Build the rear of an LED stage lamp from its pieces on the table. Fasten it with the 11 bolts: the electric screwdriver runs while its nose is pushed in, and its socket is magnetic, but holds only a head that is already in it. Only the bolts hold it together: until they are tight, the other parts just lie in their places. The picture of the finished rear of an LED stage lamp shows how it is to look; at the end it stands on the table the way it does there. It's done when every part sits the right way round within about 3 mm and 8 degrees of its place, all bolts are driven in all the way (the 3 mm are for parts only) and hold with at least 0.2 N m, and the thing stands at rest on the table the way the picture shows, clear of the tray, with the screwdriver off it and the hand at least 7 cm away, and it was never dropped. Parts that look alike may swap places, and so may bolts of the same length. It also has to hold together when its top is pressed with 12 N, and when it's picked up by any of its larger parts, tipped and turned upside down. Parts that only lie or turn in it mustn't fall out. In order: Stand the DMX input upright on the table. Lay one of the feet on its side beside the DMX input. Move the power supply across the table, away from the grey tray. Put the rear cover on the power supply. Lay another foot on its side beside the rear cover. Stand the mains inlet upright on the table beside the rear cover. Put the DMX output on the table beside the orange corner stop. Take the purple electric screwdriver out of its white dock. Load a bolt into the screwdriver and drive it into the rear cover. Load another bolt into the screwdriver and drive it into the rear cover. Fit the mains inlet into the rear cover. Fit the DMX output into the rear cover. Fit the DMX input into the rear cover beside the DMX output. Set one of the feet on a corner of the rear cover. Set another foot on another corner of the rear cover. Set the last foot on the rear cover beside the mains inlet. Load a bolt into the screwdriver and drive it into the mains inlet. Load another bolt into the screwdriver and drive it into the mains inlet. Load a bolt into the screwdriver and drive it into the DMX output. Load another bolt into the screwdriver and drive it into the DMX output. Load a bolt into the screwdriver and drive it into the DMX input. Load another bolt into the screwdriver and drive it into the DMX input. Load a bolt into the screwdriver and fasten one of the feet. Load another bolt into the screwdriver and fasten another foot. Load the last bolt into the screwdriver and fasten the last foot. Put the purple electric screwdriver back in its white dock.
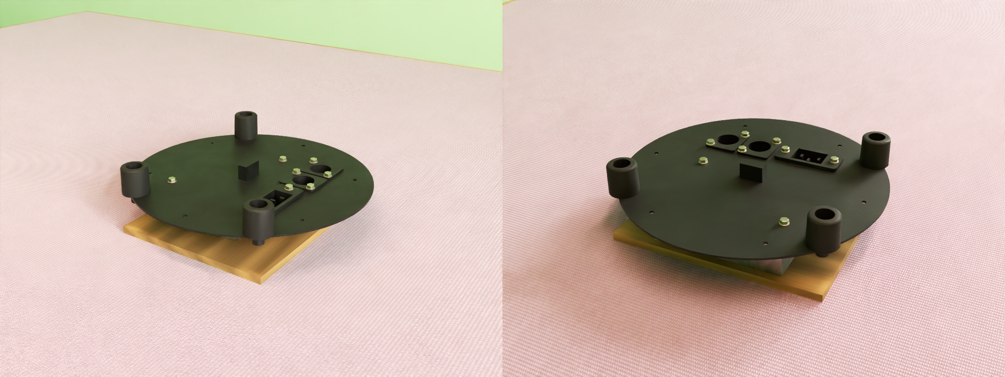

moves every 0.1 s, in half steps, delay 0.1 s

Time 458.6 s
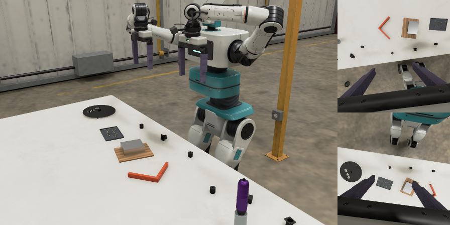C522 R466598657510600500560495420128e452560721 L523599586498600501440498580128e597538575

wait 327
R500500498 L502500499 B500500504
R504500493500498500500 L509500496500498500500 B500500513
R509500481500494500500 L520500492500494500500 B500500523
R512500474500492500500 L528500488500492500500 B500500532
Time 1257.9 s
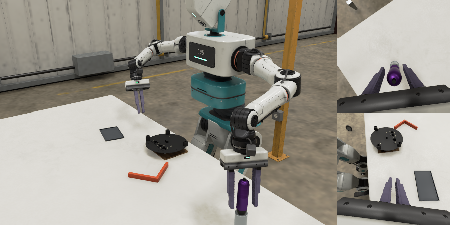C522 R464662659510579440403493475012e479599763 L552662455500598480402496482062e601586524

L494486534
L493474554
L492466562
L491456564
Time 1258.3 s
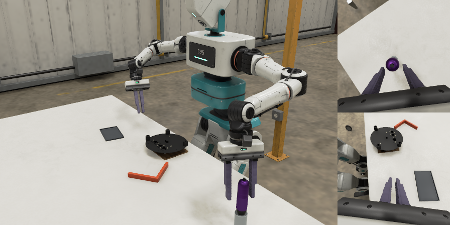C522 R464662659510579440403493475012e479599763 L551656466500598480402496482062e609585525

L491442566
L491442555
L495468530
hold
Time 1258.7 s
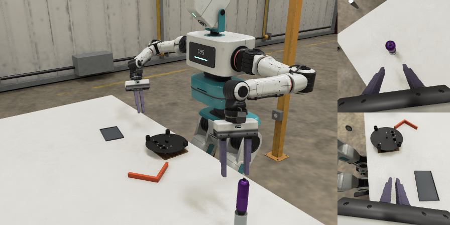C522 R464662659510579440403493475012e479599763 L549646477500598480402496482062e614583527

hold
hold
hold
hold
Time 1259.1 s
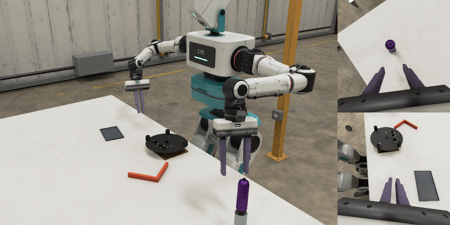C522 R464662659510579440403493475012e479599763 L549646477500598480402496482062e614583526

hold
hold
hold
hold
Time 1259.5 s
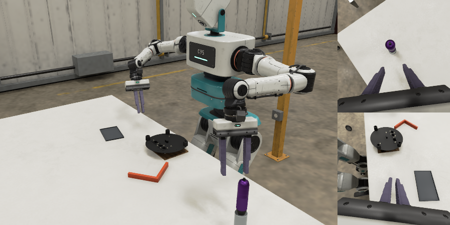C522 R464662659510579440403493475012e479599763 L549646477500598480402496482062e614583526

hold
hold
hold
hold
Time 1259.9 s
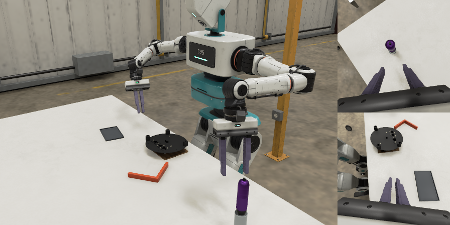C522 R464662659510579440403493475012e479599763 L549646477500598480402496482062e614583526

done
